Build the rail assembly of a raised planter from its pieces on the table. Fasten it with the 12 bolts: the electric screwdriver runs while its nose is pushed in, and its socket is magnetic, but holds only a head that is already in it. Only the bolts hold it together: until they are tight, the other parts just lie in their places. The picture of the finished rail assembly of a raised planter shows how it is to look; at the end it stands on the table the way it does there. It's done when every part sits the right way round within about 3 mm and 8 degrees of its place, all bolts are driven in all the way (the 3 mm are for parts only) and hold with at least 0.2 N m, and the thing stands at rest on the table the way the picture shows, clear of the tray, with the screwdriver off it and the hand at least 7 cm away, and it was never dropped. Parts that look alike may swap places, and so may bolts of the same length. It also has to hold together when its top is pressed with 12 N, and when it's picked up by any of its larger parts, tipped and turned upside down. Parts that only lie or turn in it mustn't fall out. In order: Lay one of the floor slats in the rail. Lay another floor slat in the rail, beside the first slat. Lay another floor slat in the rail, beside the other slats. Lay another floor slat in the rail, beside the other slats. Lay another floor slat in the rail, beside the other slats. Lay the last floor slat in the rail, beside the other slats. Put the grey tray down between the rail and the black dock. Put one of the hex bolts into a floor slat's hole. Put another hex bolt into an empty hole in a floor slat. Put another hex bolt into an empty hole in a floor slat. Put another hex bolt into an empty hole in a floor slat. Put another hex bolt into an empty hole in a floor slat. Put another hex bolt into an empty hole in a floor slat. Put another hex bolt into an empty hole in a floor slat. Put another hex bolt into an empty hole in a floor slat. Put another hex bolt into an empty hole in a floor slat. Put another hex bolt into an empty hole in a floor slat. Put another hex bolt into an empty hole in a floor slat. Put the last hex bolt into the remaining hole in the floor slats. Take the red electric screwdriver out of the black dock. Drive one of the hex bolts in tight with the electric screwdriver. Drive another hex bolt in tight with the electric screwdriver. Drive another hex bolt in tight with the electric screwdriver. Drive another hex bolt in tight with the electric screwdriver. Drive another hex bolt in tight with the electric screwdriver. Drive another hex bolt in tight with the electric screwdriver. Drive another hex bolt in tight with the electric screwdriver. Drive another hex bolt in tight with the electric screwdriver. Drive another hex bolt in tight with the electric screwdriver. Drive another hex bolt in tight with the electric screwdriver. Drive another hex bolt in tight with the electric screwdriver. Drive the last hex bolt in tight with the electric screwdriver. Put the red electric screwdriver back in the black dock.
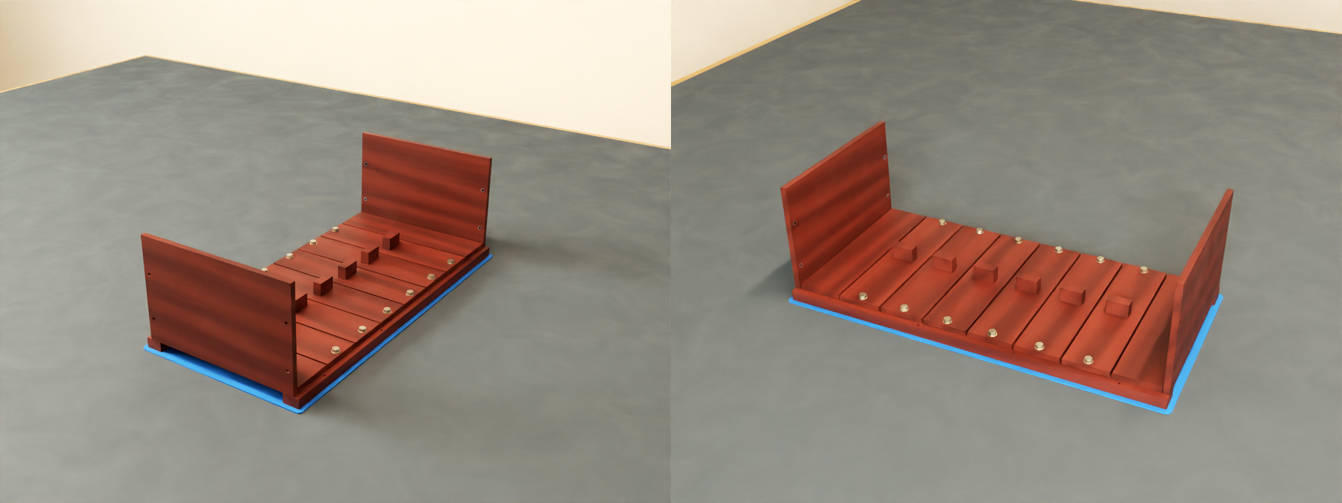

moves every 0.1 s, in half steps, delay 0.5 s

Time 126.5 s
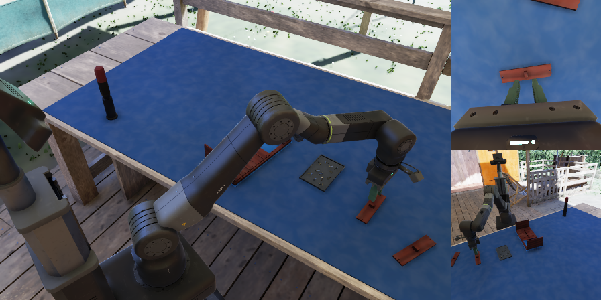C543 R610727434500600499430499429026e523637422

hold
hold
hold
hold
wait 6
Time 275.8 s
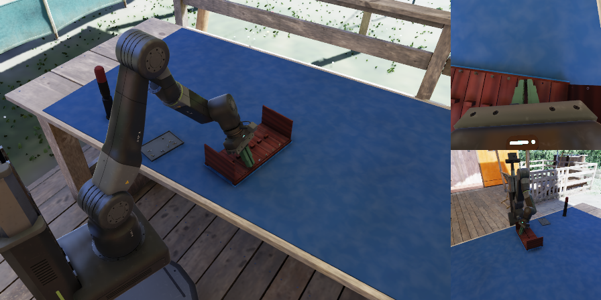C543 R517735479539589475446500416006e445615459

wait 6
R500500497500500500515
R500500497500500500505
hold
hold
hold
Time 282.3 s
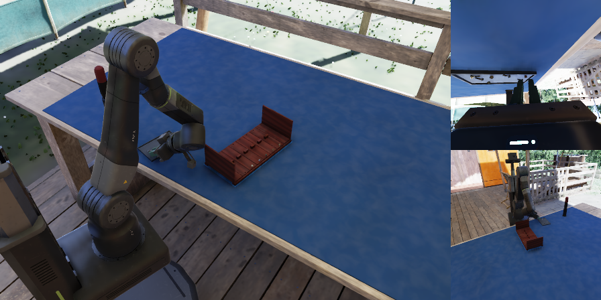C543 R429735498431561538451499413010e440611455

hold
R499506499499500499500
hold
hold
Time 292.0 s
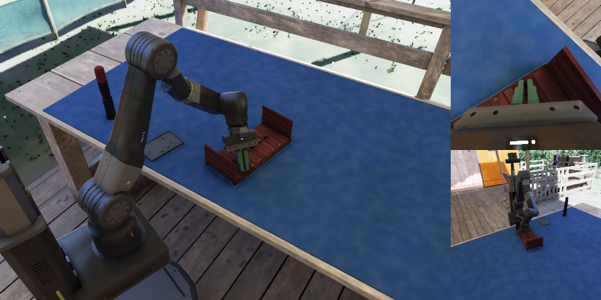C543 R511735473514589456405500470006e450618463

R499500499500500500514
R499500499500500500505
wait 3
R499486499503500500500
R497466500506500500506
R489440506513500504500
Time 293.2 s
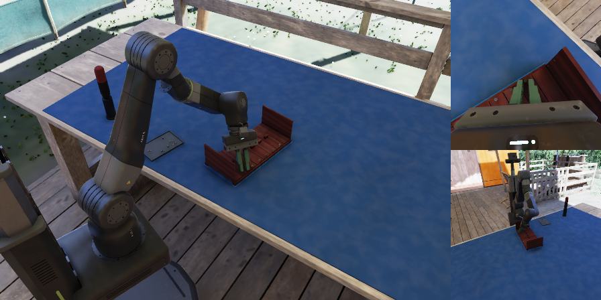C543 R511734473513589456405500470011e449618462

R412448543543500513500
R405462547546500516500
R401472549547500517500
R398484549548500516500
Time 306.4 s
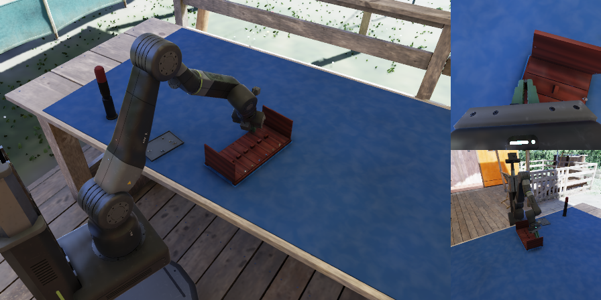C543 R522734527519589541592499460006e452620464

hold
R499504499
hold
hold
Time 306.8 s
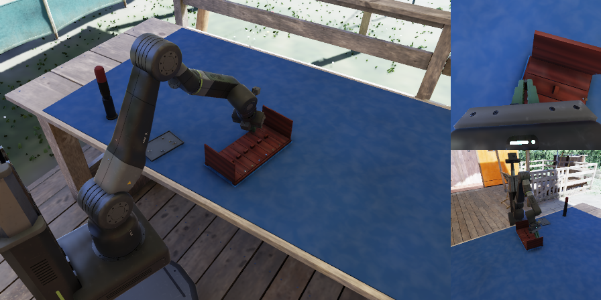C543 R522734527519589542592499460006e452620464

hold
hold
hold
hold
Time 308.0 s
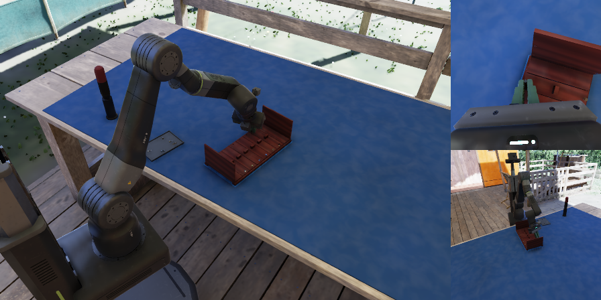C543 R522735527519589541592499460006e453620464

hold
hold
hold
hold
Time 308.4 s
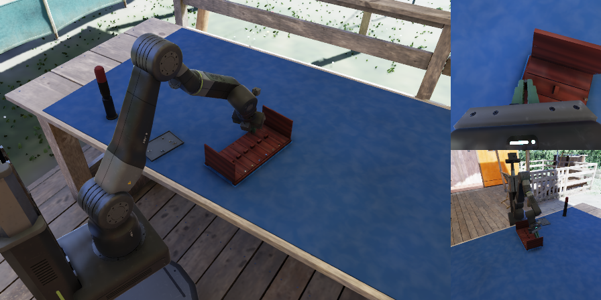C543 R522735527519589541592499460006e453620464

hold
hold
hold
R499498499500500500515
R499498499500500500505
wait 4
R500498500
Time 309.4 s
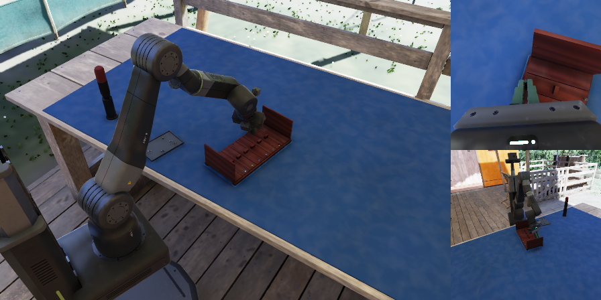C543 R522735527519589541592499460006e453620464

R496486499500496497500
R489468497498492493505
R473460496494484486500
R456468494490474476500
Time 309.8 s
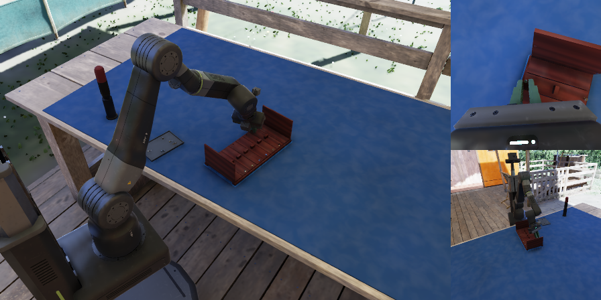C543 R522735527519589541592499460011e453620464

R443480493485466469500
R439490491482462466500
R439496491481462468500
R440498490481464468500
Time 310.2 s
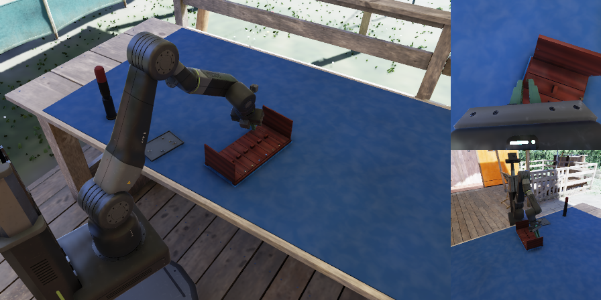C543 R520731527520589541593495464011e451619463

R440496490478464468500
R439496491478462468500
R438498493477462469500
R436496492475462471500
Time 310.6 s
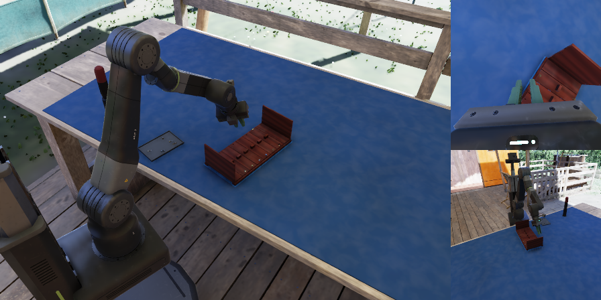C543 R508727525530588537595471492016e440613460

R439496491475464471500
R440498490474464469500
R440498493472464471500
R440496493471464472500
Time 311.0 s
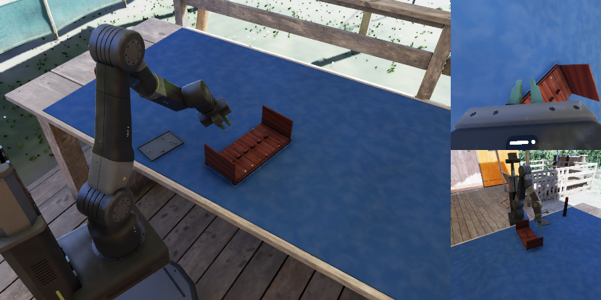C543 R495726524541585533584451524016e431610457

R439496491470466474500
R440496490467466474500
R440498490467466474500
R439498491467468474500
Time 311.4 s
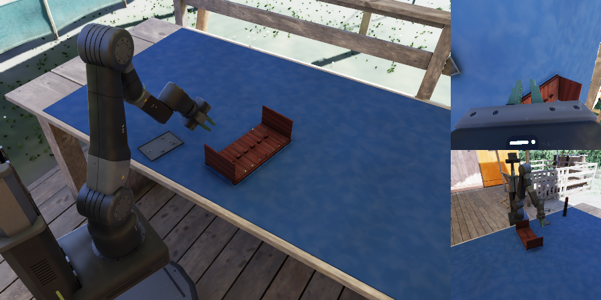C543 R481726522551581529560442555016e426608455

R439496491465470475500
R440496490464470477500
R440498490464470477500
R442500491463472475500
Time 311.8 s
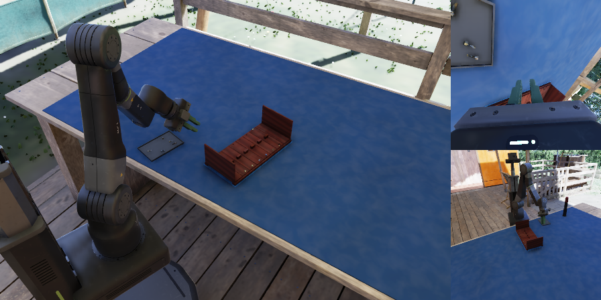C543 R468725521560576525531449580016e419607455

R445506491463476478500
R449518493466478481500
R462528494474484486500
R480534495486490492500
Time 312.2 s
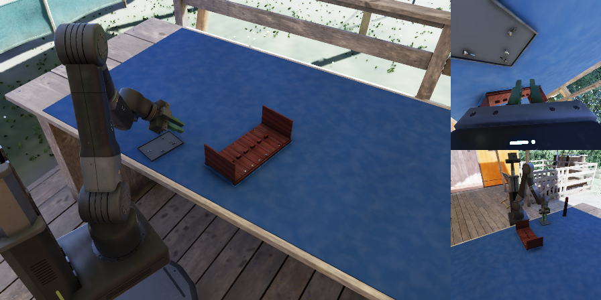C543 R454724519569569521502469595016e411607457

R494526497
hold
hold
hold
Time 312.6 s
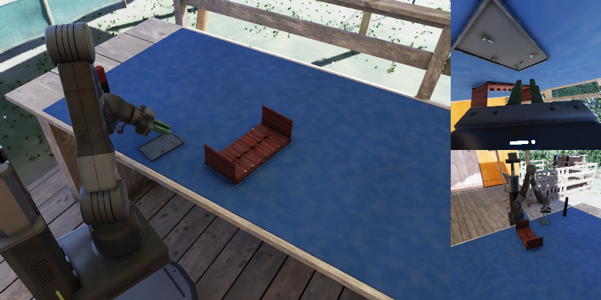C543 R442727518576562517481496598016e402610463

R500500500
hold
hold
hold
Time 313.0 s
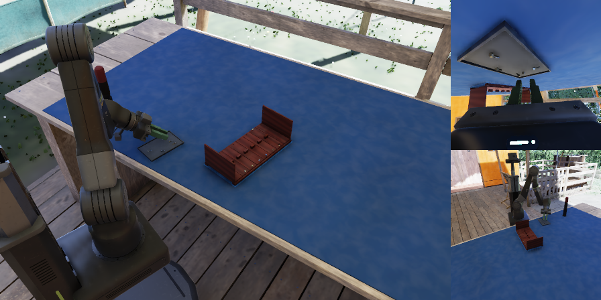C543 R441731517577561517478501598016e399613469

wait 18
R501500499500500500495
R504502498
R508508497
R511512494500500500505
R510514496
R510514498
R510512498
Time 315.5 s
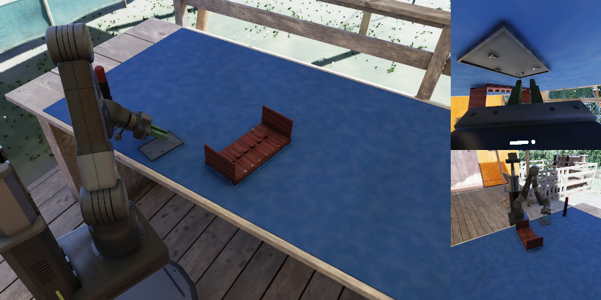C543 R441731517577561517478501598016e399613469

R508512497
R506512497
R501508499
hold
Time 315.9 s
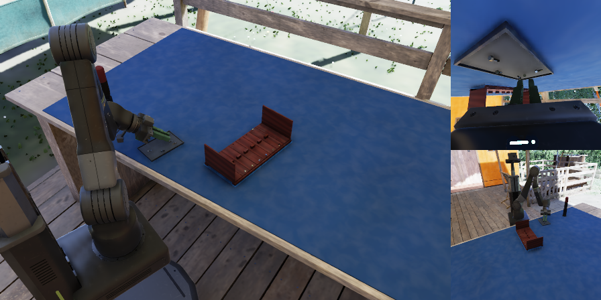C543 R443734517577561517478501598011e400615472

hold
R503502497499502501489
hold
R501502499
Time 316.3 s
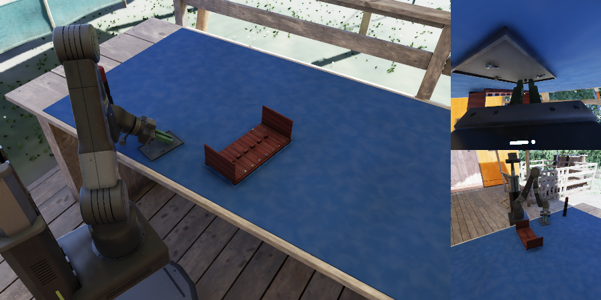C543 R444737517577561517478501598011e401616475

hold
hold
hold
hold
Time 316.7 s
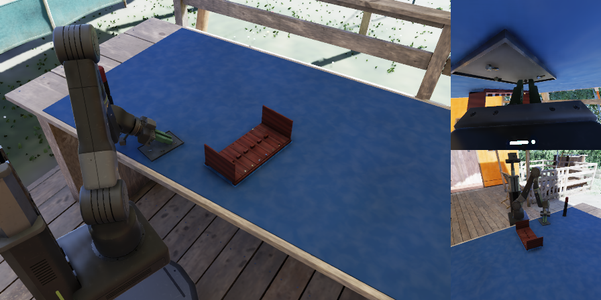C543 R444737517577561516479501598011e401616475

hold
hold
hold
hold
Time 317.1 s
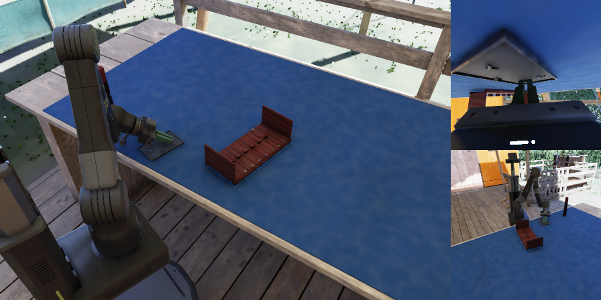C543 R444737517578561516479501598006e401616475

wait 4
R504490498503502503500
R511472500507504504500
R523462499519512507500
R533468501530522512500
R542480502537528516500
R547488500539530518500
R547494500539532518500
R545496502537532516500
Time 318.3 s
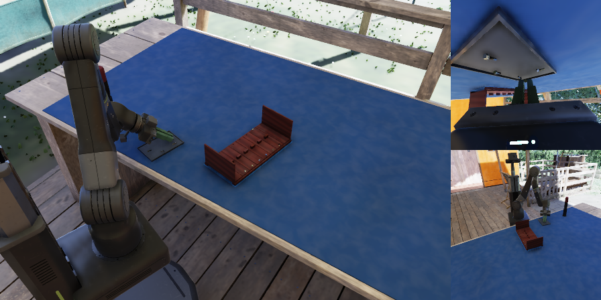C543 R446733517577562517482497598006e402615472

R545494505537532516500
R545494502537534519500
R547494500537534519500
R545494502534534519500
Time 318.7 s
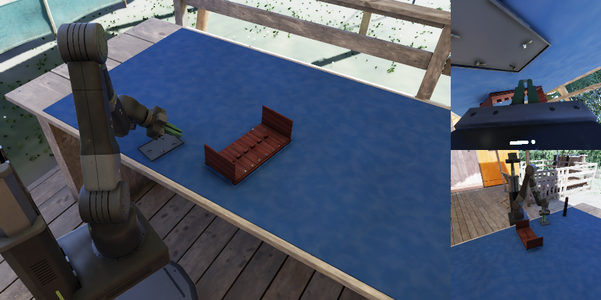C543 R455729517572567518505469595006e409611464

R545494502533534518500
R545494502533536518500
R544494500534536519500
R545494502533536520500
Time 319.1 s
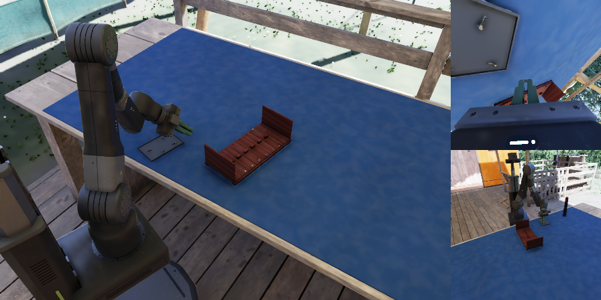C543 R465729518567571520533447578006e416609461

R545494502532536519500
R544494503532538519500
R544494503530538521500
R545494502529538519500
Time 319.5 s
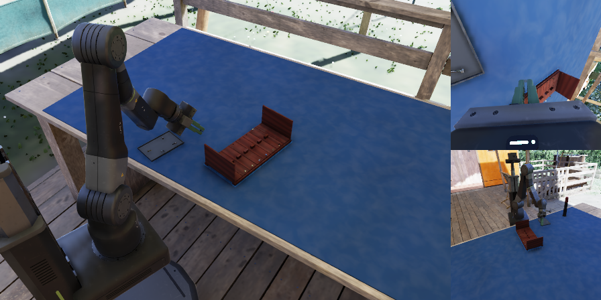C543 R475728519562575521559437550006e421609459

R544494500529540519500
R545492502527540521500
R545492502527538521500
R544494500527540521500
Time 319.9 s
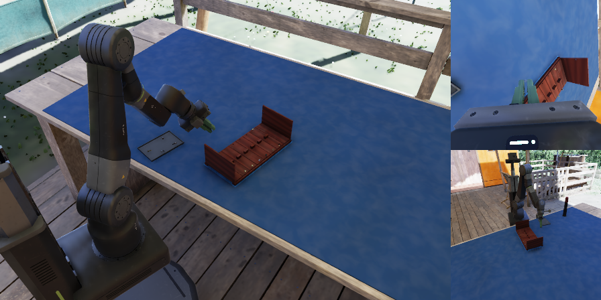C543 R485727519557579523578440515006e426609457

R544494500525542521500
R544494503523540522500
R544494503523540522500
R544496500522540521500
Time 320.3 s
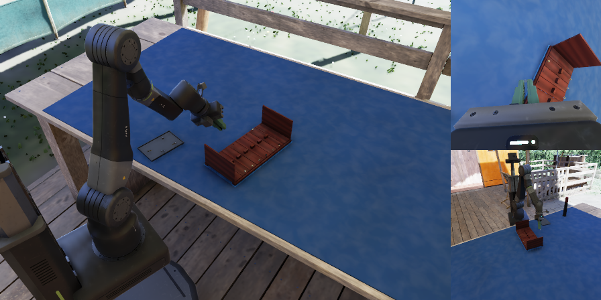C543 R495725520551583524586454479006e429609457

R541504500520538519500
R537512499519536518500
R527522498513526512500
R514532500507514507500
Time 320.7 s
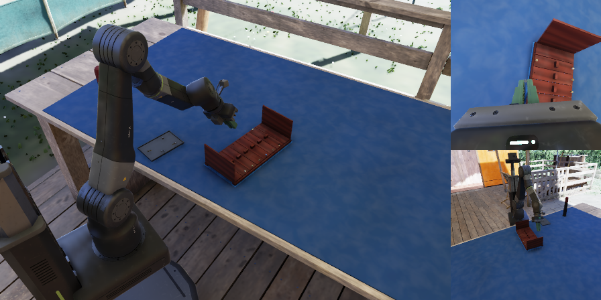C543 R505725521544586526580475446006e433610458

R506526500503506503500
R501510499501502501500
hold
R499498499
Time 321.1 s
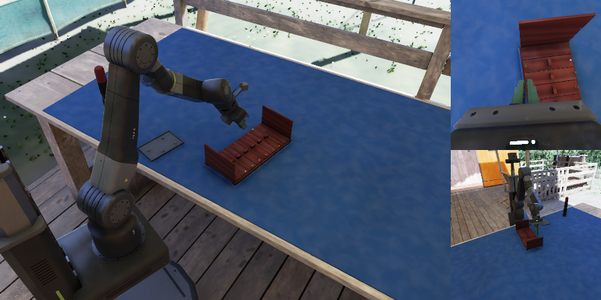C543 R514727521539588527564495423006e439613460

hold
hold
hold
hold
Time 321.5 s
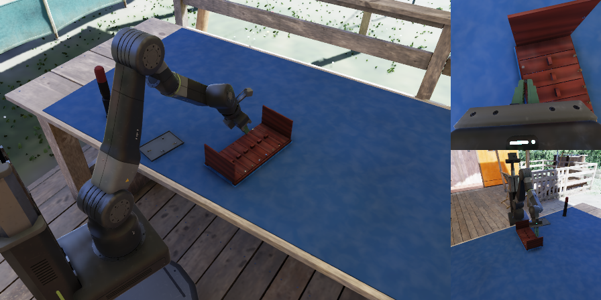C543 R515731521538588527560498420006e442615463

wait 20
R497500497
R497506497
R497512497
R497512497
R497508497
R497504497
R499504499
hold
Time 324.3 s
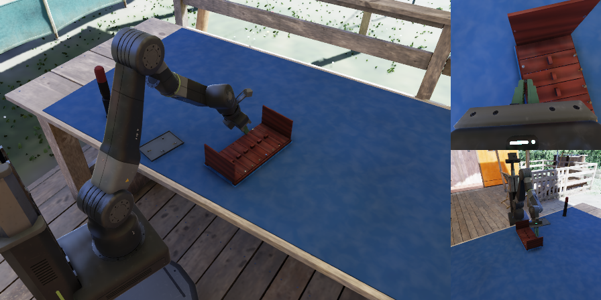C543 R515732521538588527560498420006e442615463

hold
R500502500
R501502501
R503502500
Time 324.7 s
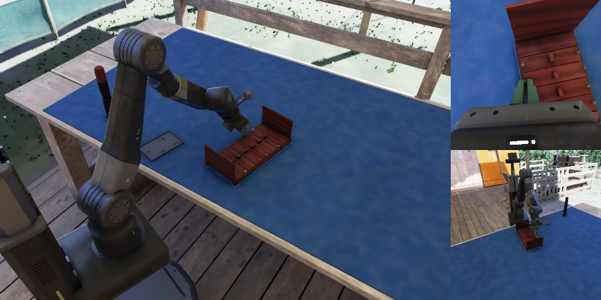C543 R514734521538588527560498420006e443616464

R503504497
R501504496
R498504496
R497504497
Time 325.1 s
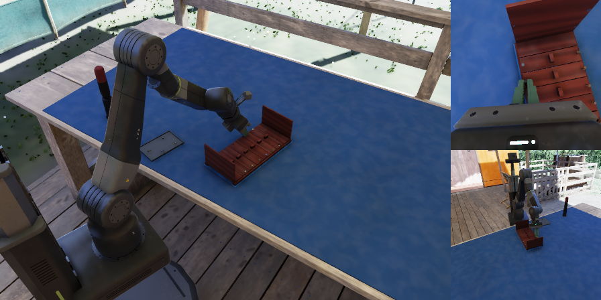C543 R514734521538588527560498420006e443616464

hold
R500500500
hold
R499498499
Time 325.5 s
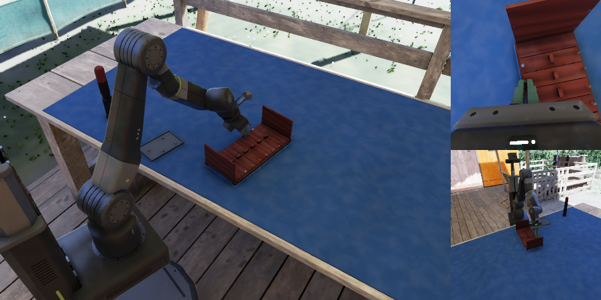C543 R515734521538588528561499420006e443616464

hold
hold
hold
hold
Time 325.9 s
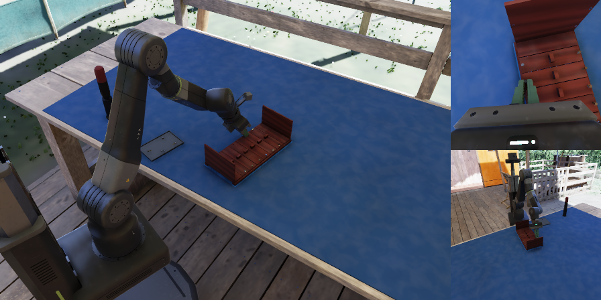C543 R515735521538588527560498420006e443616464

hold
hold
hold
hold
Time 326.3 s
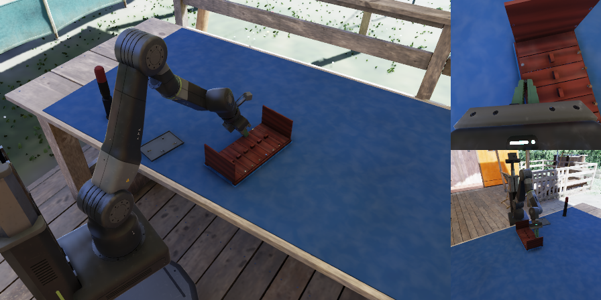C543 R515735521538588527560498420006e443616464

hold
hold
hold
hold
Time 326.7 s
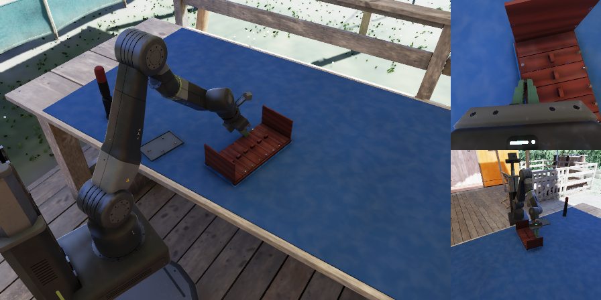C543 R515735521538588527560498420006e443616464

hold
hold
hold
hold
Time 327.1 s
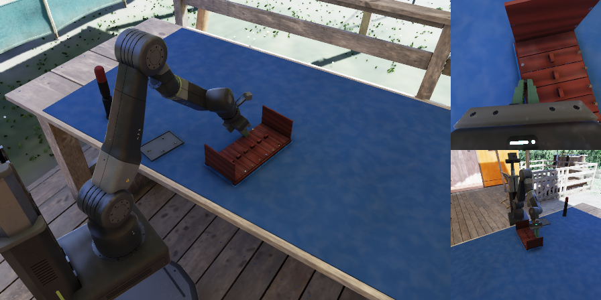C543 R515735521538588527560498420006e443616464

hold
hold
hold
hold
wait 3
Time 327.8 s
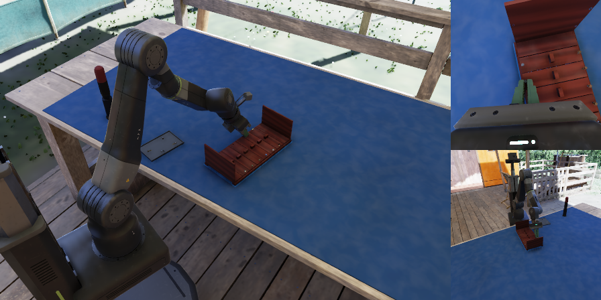C543 R515735521538588527560498420006e443616464

hold
hold
hold
hold
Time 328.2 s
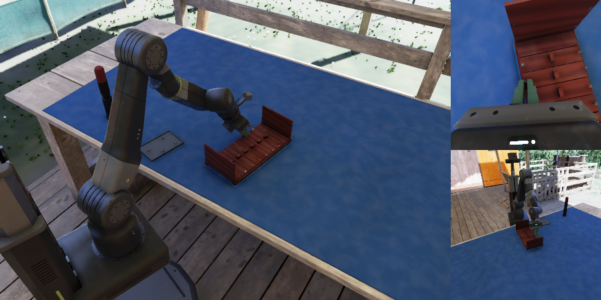C543 R515735521538588527560498420006e443616464

hold
hold
hold
hold
hold
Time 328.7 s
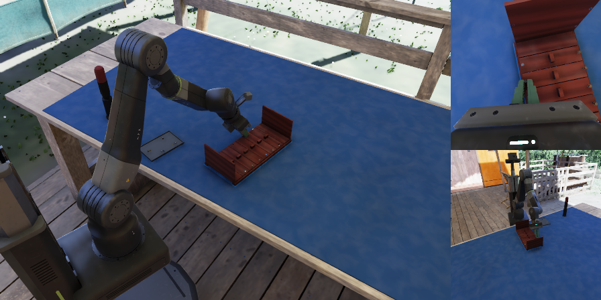C543 R515735521538588527560498420006e443616464

hold
hold
hold
hold
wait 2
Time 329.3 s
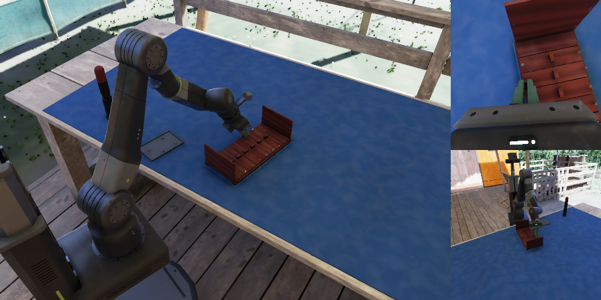C543 R515735521538588527560498420006e443616464

hold
hold
hold
hold
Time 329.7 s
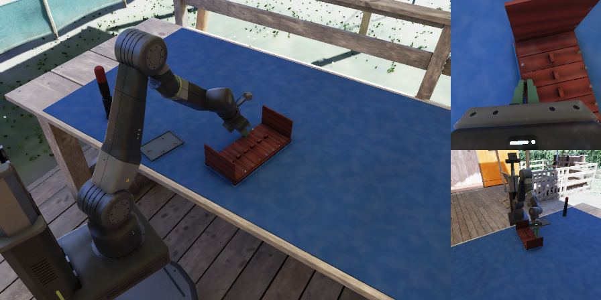C543 R515735521538588527560498420006e443616464

hold
R499498499500500500514
R499498499500500500505
hold
